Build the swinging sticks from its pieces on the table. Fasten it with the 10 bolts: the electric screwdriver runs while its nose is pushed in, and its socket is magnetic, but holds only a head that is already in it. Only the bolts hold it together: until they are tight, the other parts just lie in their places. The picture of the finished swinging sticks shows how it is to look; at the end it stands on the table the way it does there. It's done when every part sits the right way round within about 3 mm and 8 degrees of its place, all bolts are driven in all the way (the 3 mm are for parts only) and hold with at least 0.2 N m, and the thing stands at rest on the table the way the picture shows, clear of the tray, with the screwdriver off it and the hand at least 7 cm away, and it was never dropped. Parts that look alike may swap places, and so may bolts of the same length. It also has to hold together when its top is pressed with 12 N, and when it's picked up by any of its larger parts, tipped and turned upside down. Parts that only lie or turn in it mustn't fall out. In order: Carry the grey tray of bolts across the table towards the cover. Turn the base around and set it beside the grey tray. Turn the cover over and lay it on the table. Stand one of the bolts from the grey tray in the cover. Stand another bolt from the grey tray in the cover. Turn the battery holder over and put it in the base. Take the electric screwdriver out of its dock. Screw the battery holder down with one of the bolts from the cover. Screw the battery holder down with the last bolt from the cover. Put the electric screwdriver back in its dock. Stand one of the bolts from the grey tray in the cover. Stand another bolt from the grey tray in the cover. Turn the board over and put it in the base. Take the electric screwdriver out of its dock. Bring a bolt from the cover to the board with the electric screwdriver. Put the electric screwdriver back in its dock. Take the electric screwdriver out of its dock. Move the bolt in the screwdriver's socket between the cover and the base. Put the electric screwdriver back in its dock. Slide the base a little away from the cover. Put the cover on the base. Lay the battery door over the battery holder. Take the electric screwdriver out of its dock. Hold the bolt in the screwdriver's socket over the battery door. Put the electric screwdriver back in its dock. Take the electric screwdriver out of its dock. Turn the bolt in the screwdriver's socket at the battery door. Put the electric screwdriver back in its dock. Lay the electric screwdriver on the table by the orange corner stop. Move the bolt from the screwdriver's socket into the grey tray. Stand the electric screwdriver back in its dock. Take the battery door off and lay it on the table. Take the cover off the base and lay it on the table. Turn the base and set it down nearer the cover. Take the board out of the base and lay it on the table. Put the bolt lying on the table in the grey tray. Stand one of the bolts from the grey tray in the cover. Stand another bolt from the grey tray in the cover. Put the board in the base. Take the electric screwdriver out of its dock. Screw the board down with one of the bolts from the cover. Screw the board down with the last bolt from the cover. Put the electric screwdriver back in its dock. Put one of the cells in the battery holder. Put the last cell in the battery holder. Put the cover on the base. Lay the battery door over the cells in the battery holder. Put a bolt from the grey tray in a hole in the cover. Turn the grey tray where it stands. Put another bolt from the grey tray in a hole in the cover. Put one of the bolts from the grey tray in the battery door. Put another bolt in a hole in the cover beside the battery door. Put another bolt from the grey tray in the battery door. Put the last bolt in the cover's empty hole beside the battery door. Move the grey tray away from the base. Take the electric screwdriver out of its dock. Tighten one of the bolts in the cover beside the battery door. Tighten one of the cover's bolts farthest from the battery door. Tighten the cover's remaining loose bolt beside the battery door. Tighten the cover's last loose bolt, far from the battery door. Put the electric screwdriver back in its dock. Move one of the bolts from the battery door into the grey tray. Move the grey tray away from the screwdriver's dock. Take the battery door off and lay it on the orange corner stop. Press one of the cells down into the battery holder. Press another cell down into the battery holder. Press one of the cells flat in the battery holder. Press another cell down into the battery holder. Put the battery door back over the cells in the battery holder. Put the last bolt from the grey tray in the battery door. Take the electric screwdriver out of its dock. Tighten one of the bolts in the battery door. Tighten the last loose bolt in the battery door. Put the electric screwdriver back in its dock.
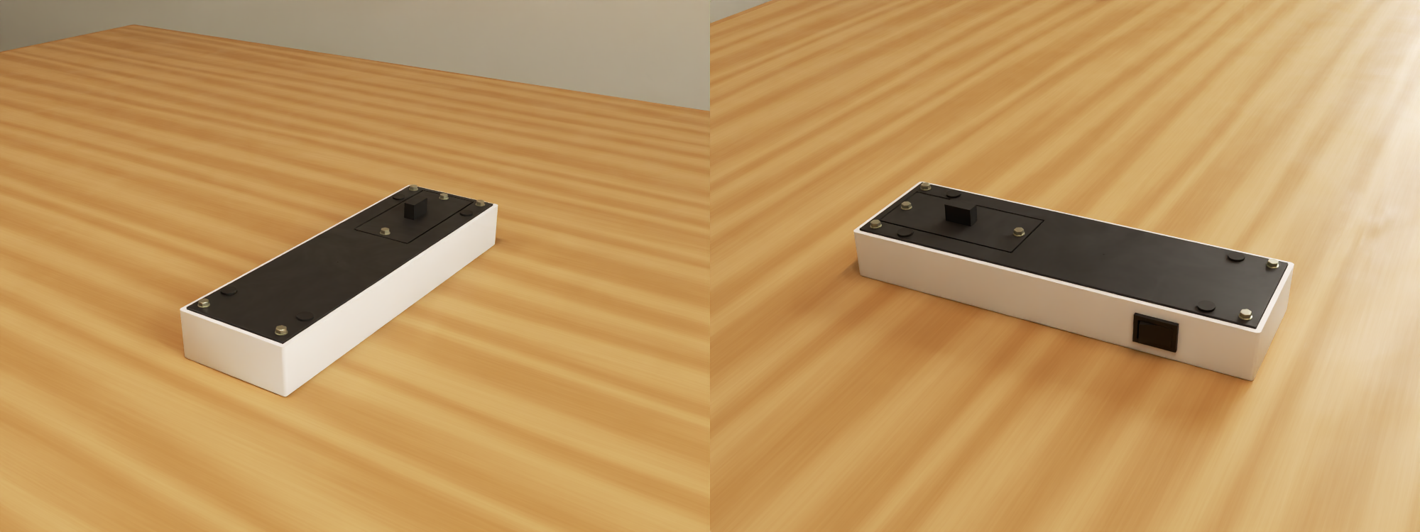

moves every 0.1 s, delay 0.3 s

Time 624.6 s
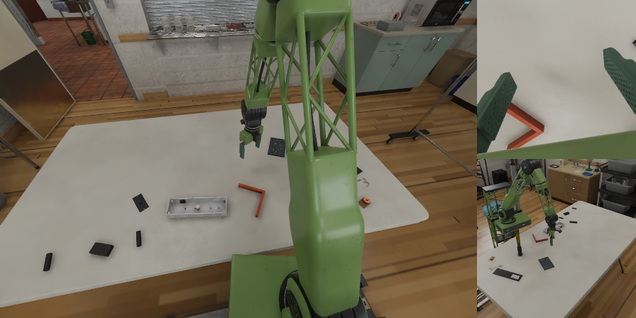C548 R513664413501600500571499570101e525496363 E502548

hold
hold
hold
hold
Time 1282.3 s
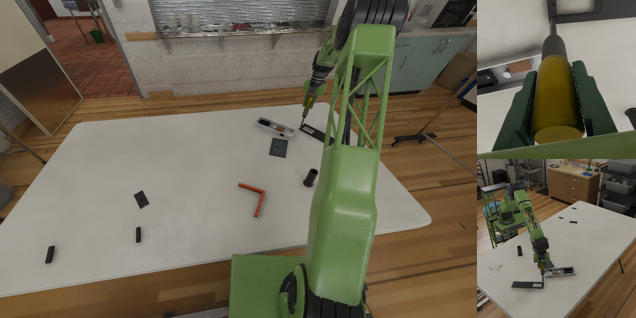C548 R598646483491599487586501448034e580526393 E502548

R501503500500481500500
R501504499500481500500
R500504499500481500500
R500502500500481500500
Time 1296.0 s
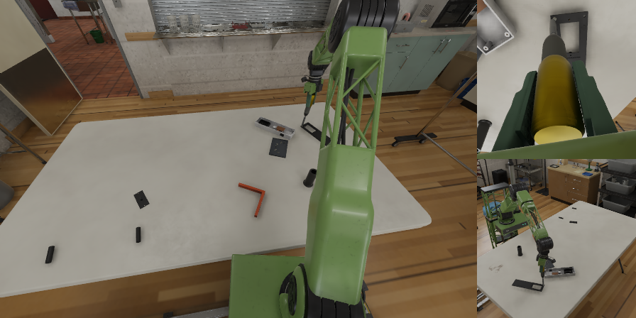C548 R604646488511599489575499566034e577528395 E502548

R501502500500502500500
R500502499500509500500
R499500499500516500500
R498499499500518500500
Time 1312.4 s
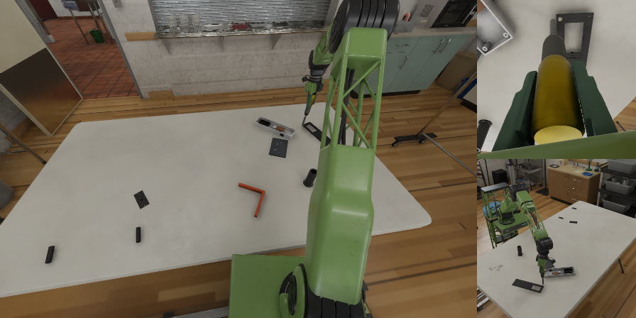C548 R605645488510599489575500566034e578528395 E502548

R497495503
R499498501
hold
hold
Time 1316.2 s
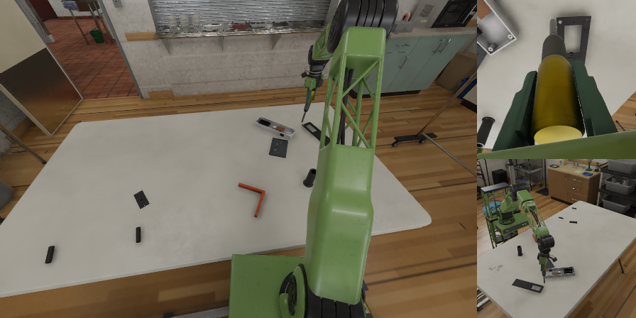C548 R603641491510599489575500566034e577528395 E502548

hold
hold
hold
hold
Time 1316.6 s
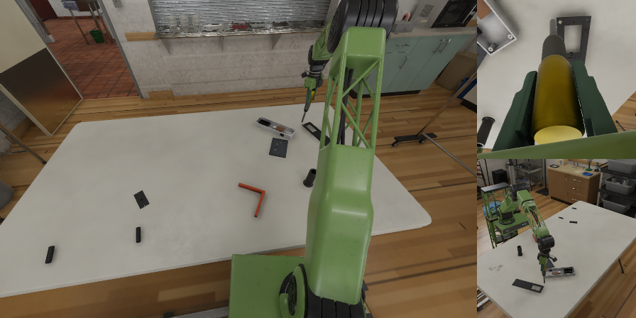C548 R603641491510599489575500566034e577528395 E502548

hold
hold
hold
hold
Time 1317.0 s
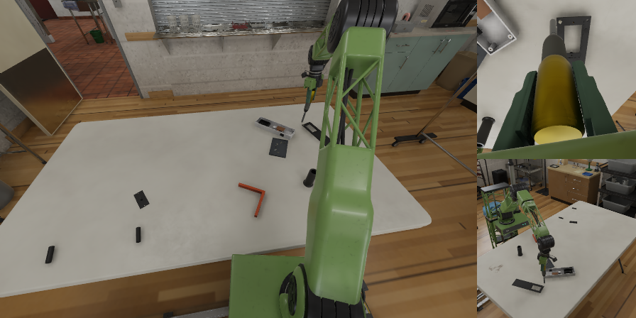C548 R603641491510599489575500566034e577528395 E502548

hold
hold
hold
hold
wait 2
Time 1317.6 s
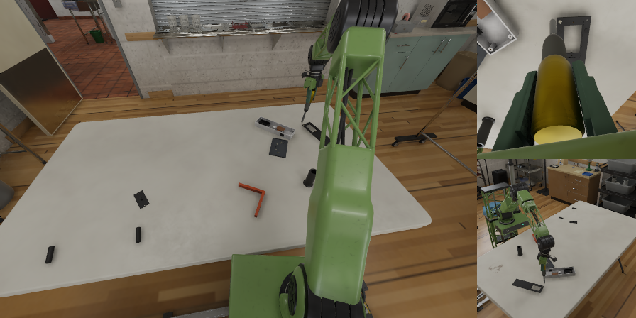C548 R603641491510599489575500566034e577528395 E502548

hold
hold
hold
hold
R501500500
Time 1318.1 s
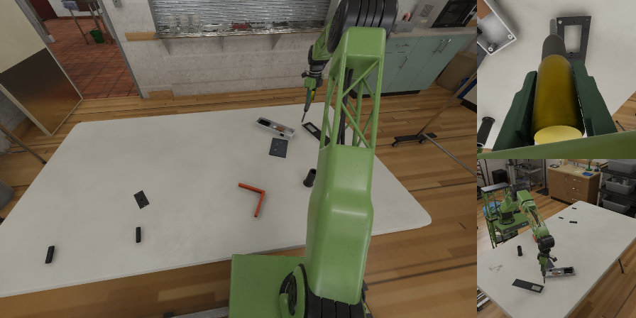C548 R603641491510599489575500566034e577528395 E502548

R506505499
R511510499
R510510499
R505506500
R502503500
hold
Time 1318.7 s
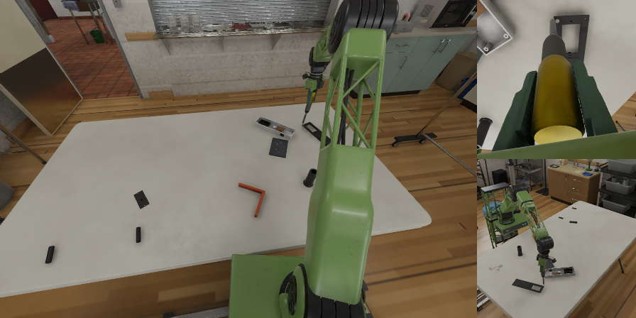C548 R606643490510599489575500566034e578529396 E502548

R501500500
hold
hold
hold
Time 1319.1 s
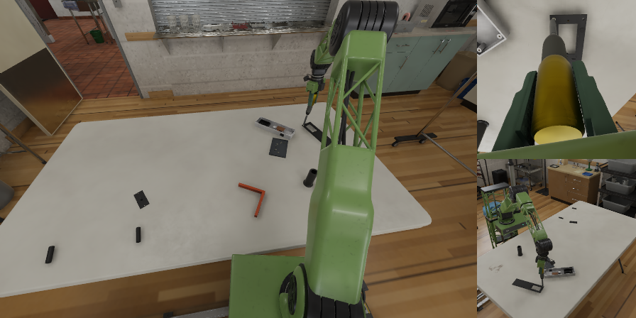C548 R607645490510599489575500566034e579530396 E502548

hold
hold
hold
hold
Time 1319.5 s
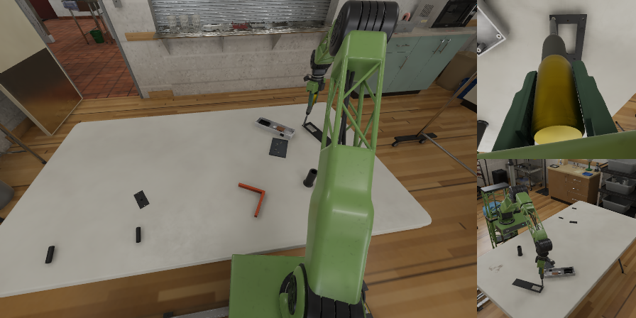C548 R608646490510599489575500566034e579530396 E502548

hold
hold
hold
hold
hold
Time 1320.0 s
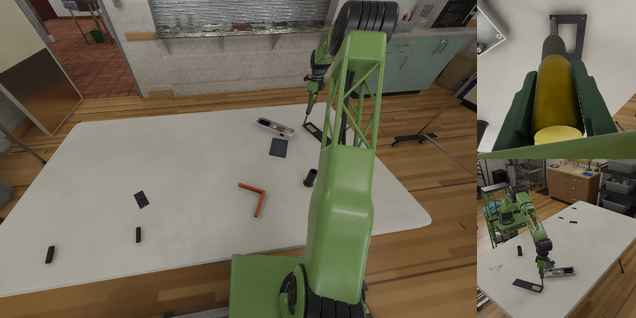C548 R608646490510599489575500566034e579530396 E502548

hold
hold
hold
R500499501
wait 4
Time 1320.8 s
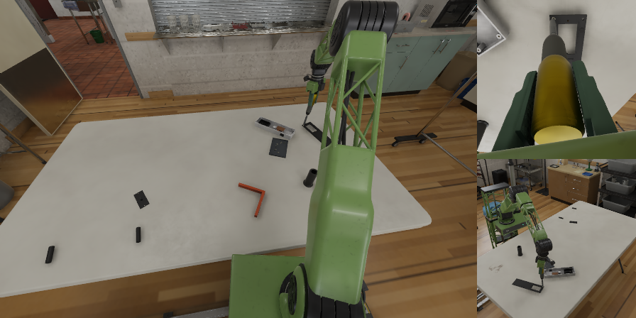C548 R608645491510599489575500566034e579530397 E502548

hold
hold
hold
hold
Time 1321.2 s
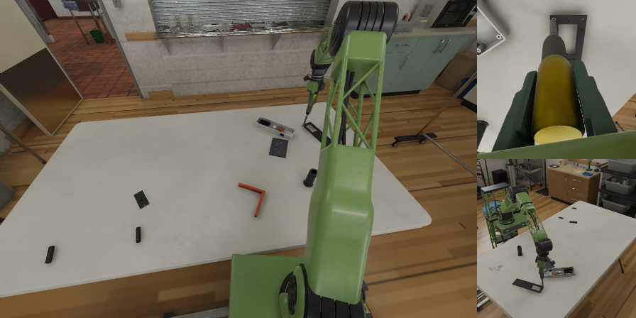C548 R608646491510599489575500566034e579531397 E502548

hold
hold
R500500500
R500502500
R500502499500505500500
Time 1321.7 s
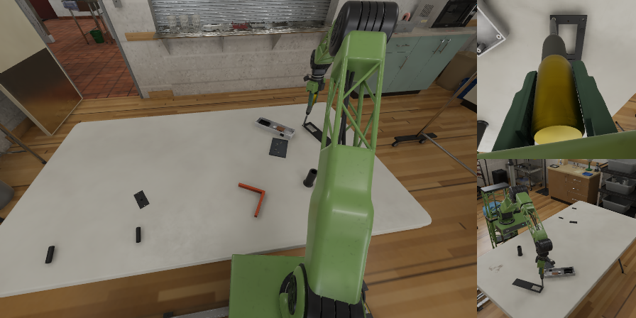C548 R608646491510599489575500566034e579531397 E502548

R499501499500513500500
R499500500500518500500
R499500500500519500500
R499500500500519500500
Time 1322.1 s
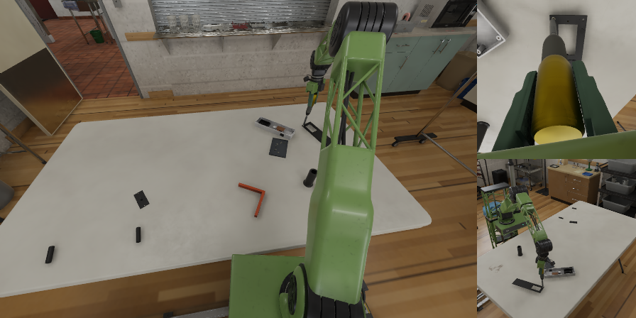C548 R608646490510599489577500563034e580531397 E502548

R499499500500519500500
R499499500500519500500
R498499499500518500500
R498499499500518500500
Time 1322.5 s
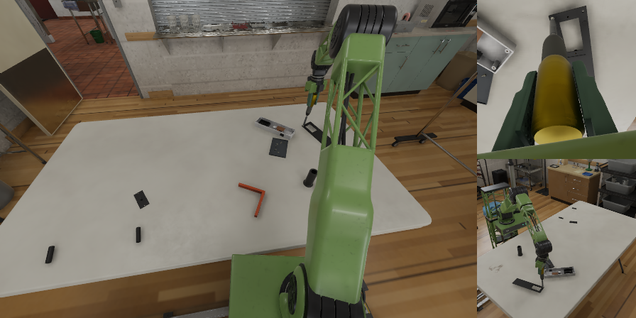C548 R607647490506599486592500539034e581533398 E502548

R498500499500519500500
R499501499500519500500
R499501500500519500500
R499500500500519500500
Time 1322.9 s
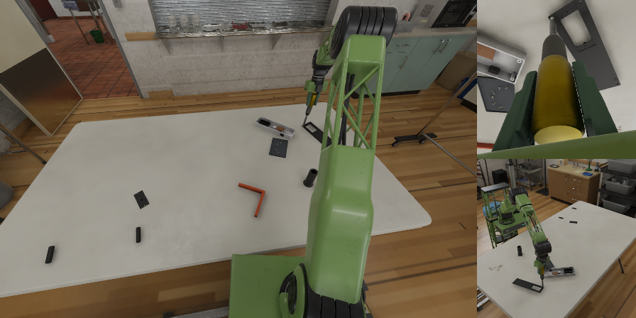C548 R606647490501599485599500511034e582533398 E502548

R500500500500518500500
R500501501500518501500
R500501502500519501500
R500501501500519500500
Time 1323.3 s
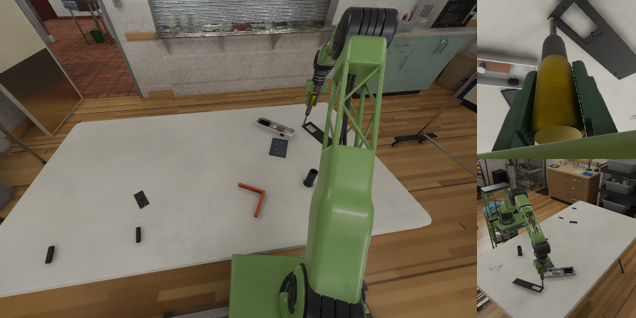C548 R606648490497599485598500481034e583534398 E502548

R499501501500518500500
R499501501500518500500
R499501501500519499500
R499501501501513499500
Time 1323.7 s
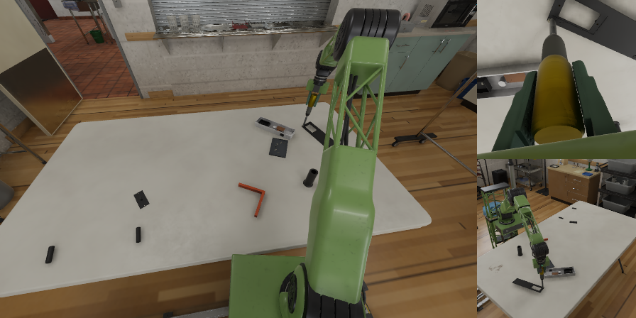C548 R606648491491599486589501453034e585534398 E502548

R500501500501505500500
R501500500
R500498500
R500496501
